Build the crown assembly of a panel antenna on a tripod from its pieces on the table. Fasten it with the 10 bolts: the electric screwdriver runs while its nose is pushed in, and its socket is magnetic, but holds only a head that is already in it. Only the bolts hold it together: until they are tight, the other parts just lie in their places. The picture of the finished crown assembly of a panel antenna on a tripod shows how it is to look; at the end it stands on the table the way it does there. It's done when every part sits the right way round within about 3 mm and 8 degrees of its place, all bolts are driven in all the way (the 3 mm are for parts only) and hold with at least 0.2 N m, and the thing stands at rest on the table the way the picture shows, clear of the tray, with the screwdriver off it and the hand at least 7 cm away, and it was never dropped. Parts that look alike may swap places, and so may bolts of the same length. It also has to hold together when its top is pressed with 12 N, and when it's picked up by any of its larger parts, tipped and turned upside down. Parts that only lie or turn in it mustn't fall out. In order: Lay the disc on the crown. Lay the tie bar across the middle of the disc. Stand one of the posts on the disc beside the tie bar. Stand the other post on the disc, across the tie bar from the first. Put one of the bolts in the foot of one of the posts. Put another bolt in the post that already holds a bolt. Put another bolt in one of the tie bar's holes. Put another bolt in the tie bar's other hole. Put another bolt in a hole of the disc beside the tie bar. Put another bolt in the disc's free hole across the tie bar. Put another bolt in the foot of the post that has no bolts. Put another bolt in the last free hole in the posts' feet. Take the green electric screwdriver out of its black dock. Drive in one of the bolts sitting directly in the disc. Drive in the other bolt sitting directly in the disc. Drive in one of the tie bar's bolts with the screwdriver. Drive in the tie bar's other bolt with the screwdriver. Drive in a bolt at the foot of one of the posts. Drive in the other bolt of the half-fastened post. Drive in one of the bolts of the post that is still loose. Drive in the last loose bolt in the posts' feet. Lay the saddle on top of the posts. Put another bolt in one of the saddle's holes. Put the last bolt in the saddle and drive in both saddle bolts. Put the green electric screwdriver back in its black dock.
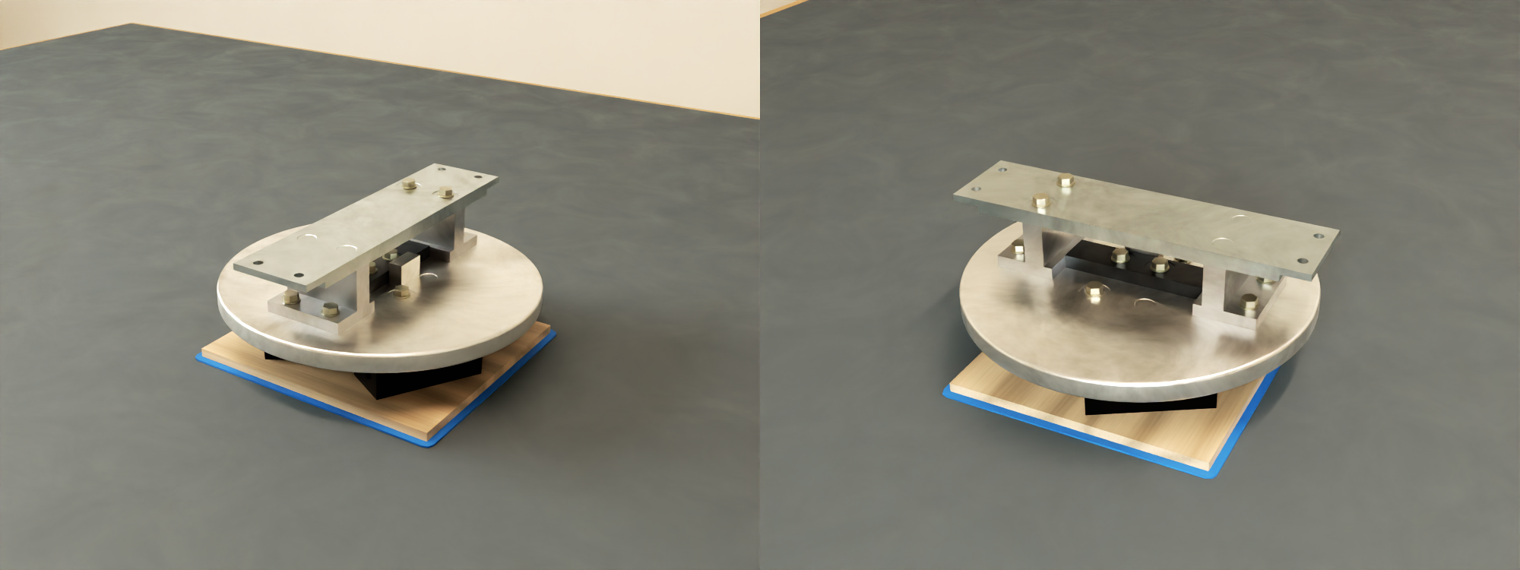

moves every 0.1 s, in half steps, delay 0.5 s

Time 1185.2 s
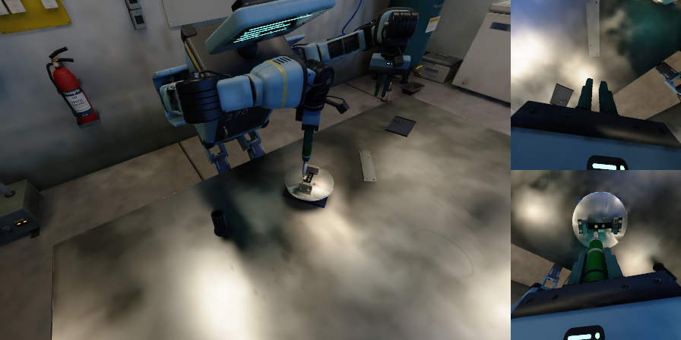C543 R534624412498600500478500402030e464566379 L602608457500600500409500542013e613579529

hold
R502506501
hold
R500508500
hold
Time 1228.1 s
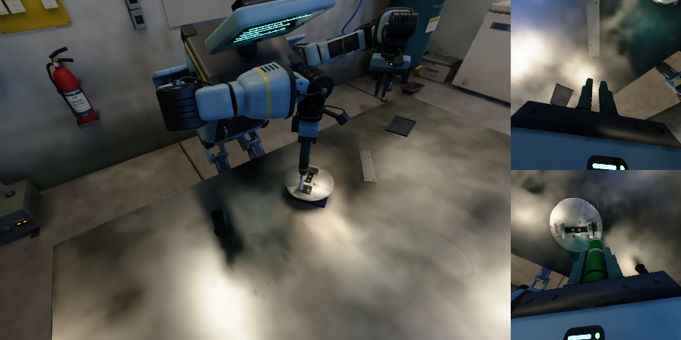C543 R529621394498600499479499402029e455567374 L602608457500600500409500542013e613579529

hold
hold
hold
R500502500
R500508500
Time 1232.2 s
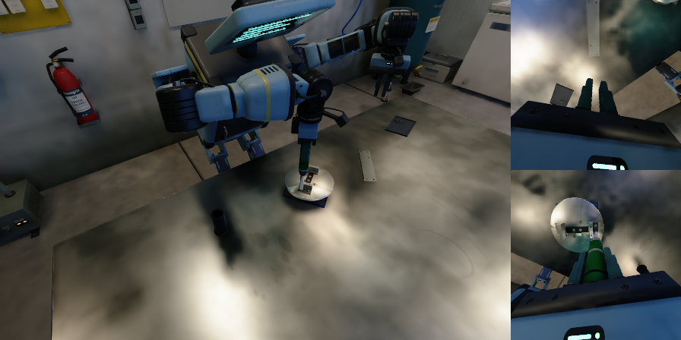C543 R529623394498600500479500402029e454567373 L602608457500600500409500542013e613579529

hold
hold
hold
hold
hold
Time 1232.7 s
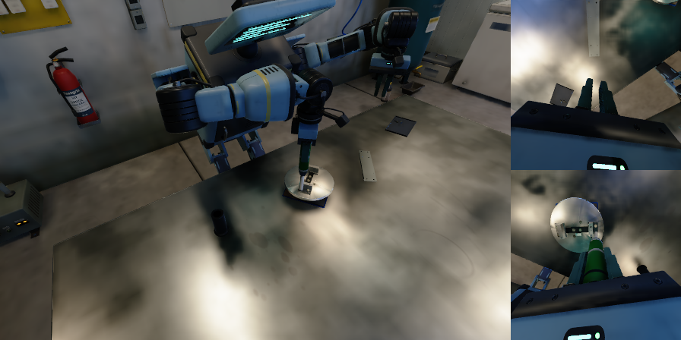C543 R529623394498600500479500402029e454568373 L602608457500600500409500542013e613579529

R500510500
hold
hold
hold
hold
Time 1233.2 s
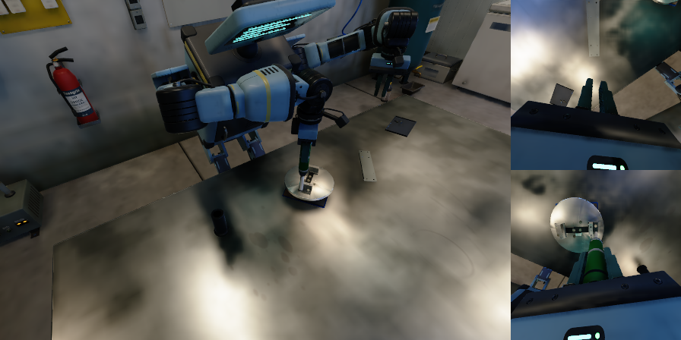C543 R529623394498600500479500402029e454568373 L602608457500600500409500542013e613579529

hold
hold
R500508500
hold
R500510500
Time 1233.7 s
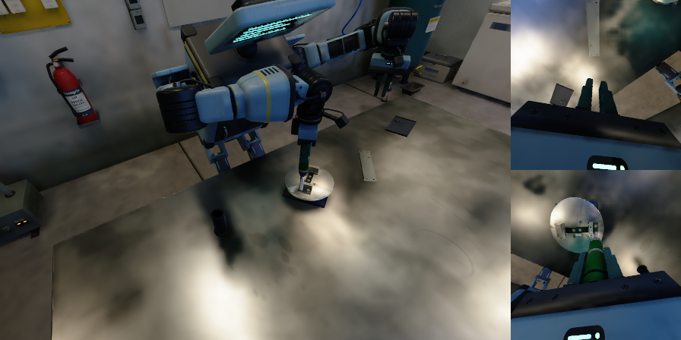C543 R529624394498600500479500402029e455568373 L602608457500600500409500542013e613579529

hold
hold
hold
hold
hold
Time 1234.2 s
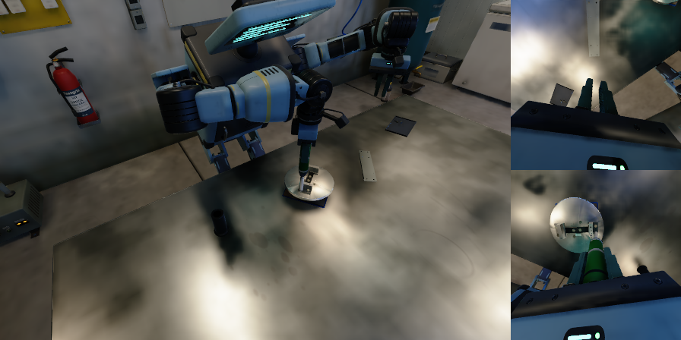C543 R529624394498600500479500402029e454568373 L602608457500600500409500542013e613579529

hold
hold
hold
hold
hold
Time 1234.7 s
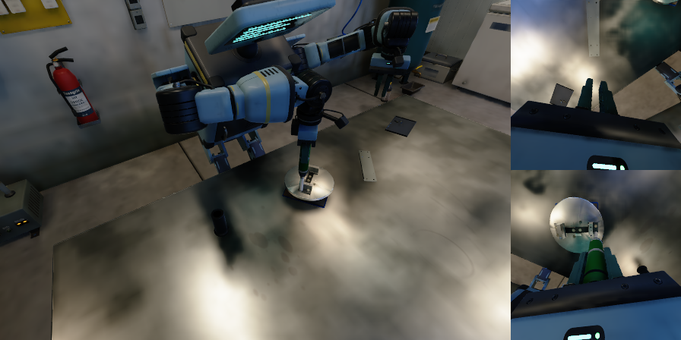C543 R528624394499600500480500402029e454568373 L601608457501600500409500542013e613579529

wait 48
R500506500
R500502500
R500492500
R500482500
R503470500
R506460499
R512468497
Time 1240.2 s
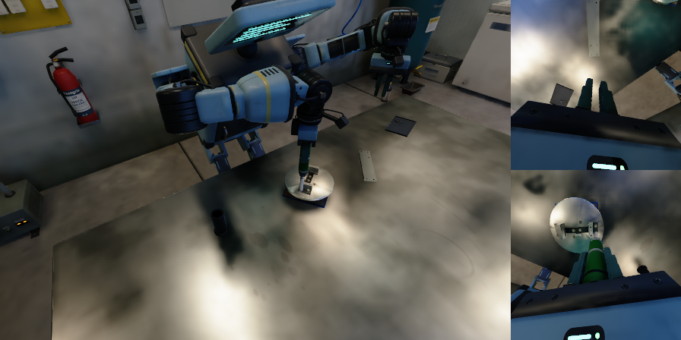C543 R529624394499600500479500402029e454568373 L602608457500600500409500542013e613579529

R518480493e513488512
R520492490
R519504491
R515512493
R508518496
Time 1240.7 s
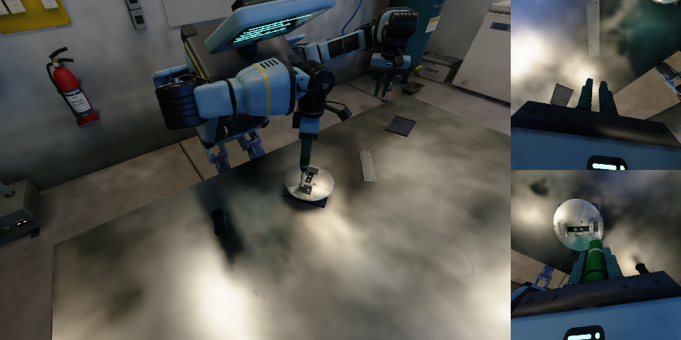C543 R529618394499600500479500402029e455566374 L602608457500600500409500542013e613579529

R503516500
R500510500
R498506499
R498506499
R500508500
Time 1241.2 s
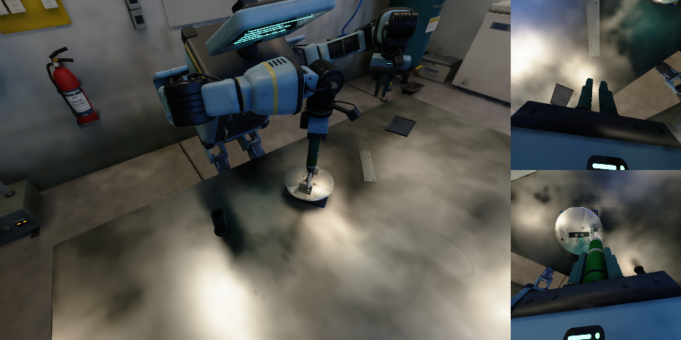C543 R534618392498600500479500402029e458566376 L602608457500600500409500542013e613580528

R500506500
R500506500
hold
R500502500
R500504500
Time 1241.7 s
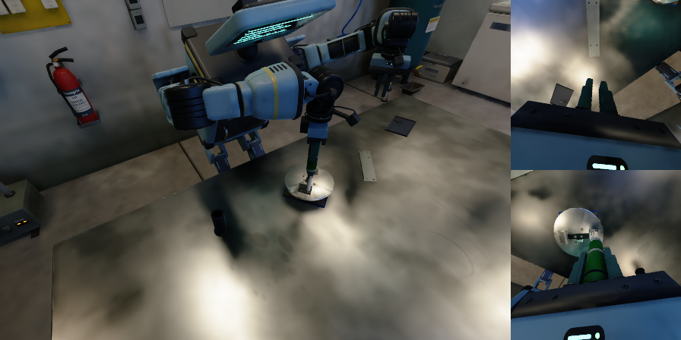C543 R534621391499600500479500402029e459568375 L602608457500600500409500542013e613580528

hold
hold
R500504500
hold
R500506500
hold
hold
R500506500
hold
hold
R500506500
R500508500
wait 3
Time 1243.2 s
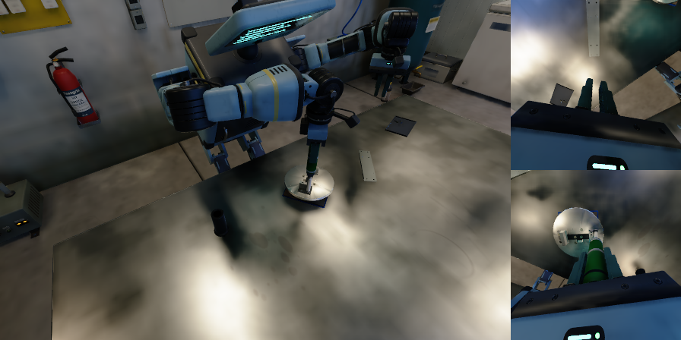C543 R534622391499600500479500402029e459568375 L602608457500600500409500542013e613580529

R500508500
hold
hold
R500508500
hold
